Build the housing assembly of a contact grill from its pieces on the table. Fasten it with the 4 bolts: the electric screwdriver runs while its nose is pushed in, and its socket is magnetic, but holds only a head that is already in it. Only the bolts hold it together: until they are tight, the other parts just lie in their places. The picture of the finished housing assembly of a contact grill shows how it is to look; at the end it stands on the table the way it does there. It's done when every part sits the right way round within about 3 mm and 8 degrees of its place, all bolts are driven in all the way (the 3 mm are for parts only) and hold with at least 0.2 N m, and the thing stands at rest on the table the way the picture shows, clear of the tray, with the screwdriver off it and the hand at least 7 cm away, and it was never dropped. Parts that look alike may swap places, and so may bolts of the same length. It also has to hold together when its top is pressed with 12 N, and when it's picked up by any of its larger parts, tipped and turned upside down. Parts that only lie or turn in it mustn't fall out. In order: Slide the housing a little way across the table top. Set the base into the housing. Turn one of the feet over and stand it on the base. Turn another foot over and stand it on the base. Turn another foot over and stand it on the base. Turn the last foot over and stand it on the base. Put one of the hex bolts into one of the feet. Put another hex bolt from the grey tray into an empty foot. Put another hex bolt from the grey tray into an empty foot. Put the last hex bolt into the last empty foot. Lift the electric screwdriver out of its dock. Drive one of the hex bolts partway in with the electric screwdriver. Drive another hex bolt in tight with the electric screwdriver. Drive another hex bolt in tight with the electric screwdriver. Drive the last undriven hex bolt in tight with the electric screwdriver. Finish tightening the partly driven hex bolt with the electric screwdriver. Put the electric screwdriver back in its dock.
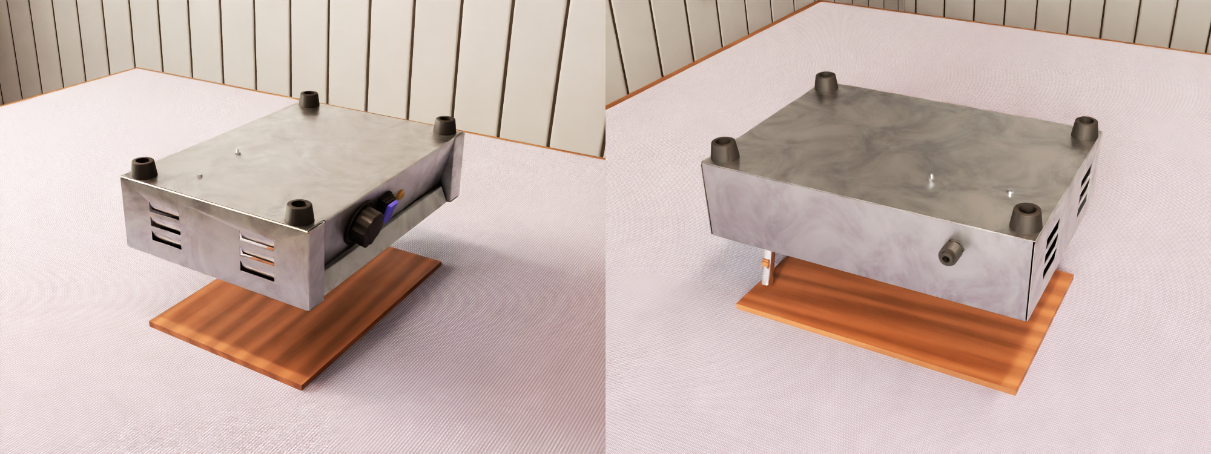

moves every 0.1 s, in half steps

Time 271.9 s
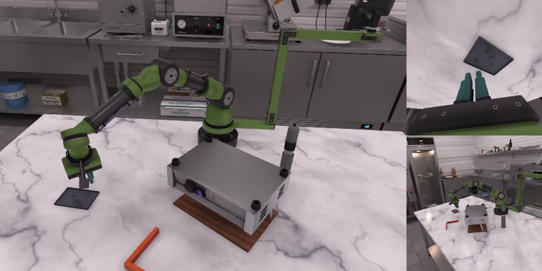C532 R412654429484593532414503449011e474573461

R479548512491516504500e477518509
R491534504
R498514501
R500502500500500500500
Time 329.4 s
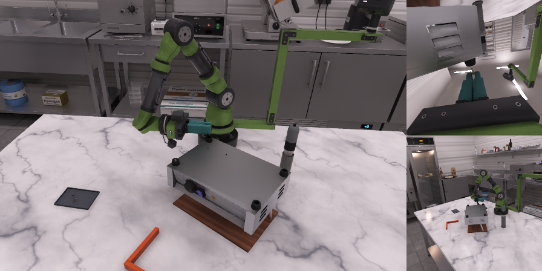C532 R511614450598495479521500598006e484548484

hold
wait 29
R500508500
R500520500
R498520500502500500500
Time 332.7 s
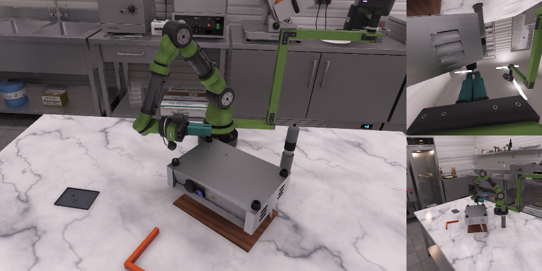C532 R511617450598495479521500598006e483550482

R498516500
R498512501
R500508502
R500504500
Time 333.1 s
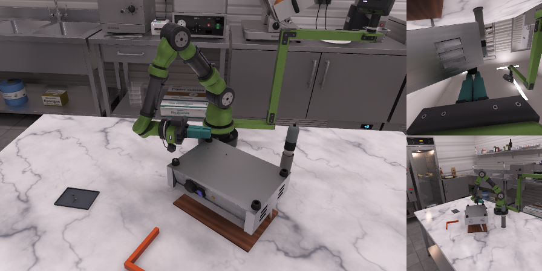C532 R510619450598495479521499598006e482551481

hold
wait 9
R502500499
R502498499
hold
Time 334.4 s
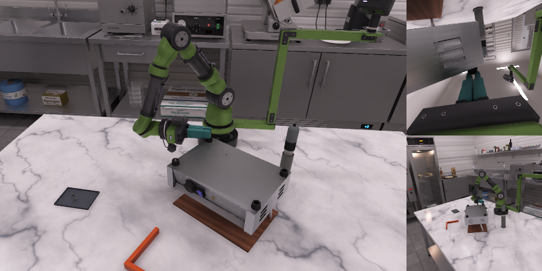C532 R511619450598496479521499598006e482551481

R500500500
R500504500
hold
hold
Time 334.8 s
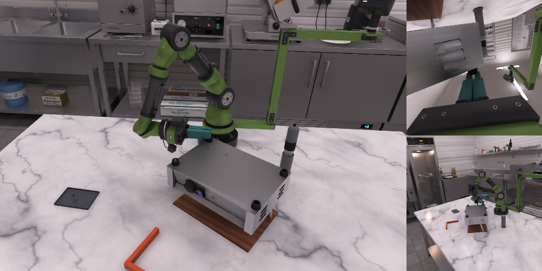C532 R511619450598495479521499598006e482551480

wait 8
R500502500500500500515
R500502500500500500506
hold
hold
R500502498500500500500
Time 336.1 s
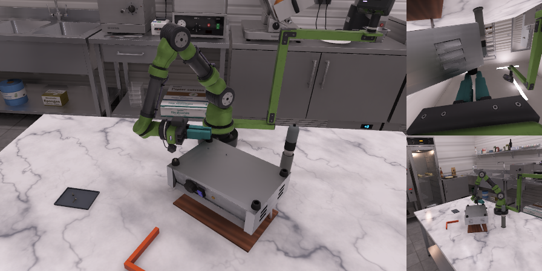C532 R511619450598495479521499598012e482551480

hold
hold
hold
hold
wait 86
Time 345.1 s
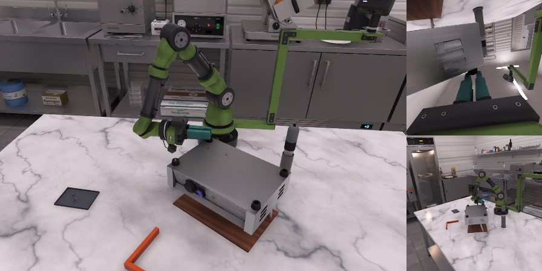C532 R511619450598495479521499598012e482551480

R498490500
R496470501501500502500
R476466505510504511500
R440484509523510524500
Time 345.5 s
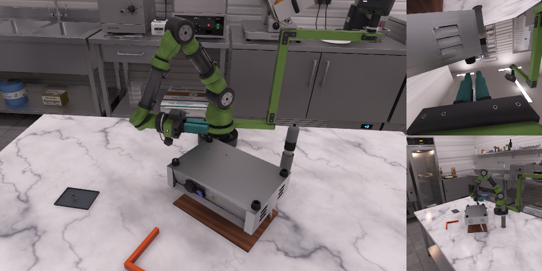C532 R507614450597502477523495597012e485547485

R413506504533514536504
R401524492536516541500
R397538482534518541500
R398546478532520538497
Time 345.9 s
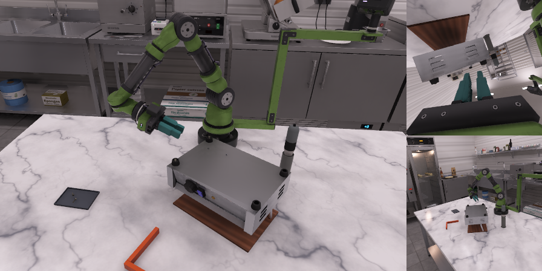C532 R484620448588538470540480590016e487545488

R399548475529520535500
R400550471525518534500
R400550469521518532500
R402548469520518529500
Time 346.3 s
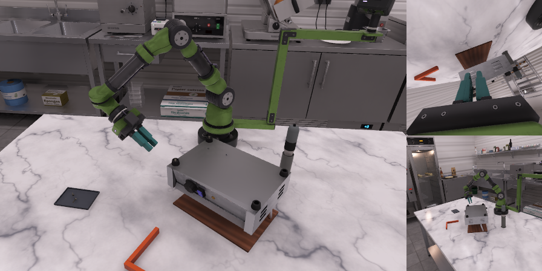C532 R462630442571563468557476578013e483549482

R402546471518516529500
R400544469514516530500
R401544467512516527500
R401542467512516527500
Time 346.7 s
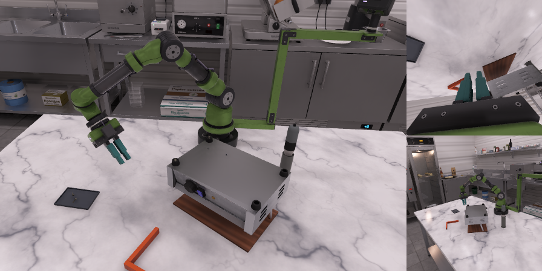C532 R440639436552579468570481568013e477557475

R401542465512514527500
R402542463511514525500
R401542465509514525500
R401540465506512526500
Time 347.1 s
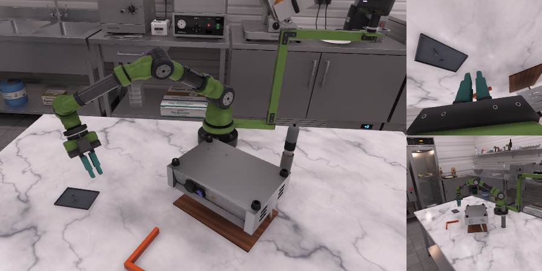C532 R418648428533590471580490559013e470569469

R409542467505512524500
R420544471506510520500
R439544480505508515500
R464544488502504511500
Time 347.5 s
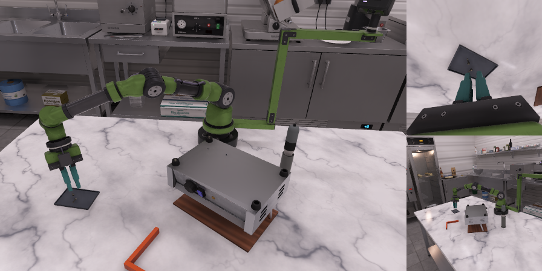C532 R403657423519594472584499554013e463583466

R483534494
R494516499
hold
hold
hold
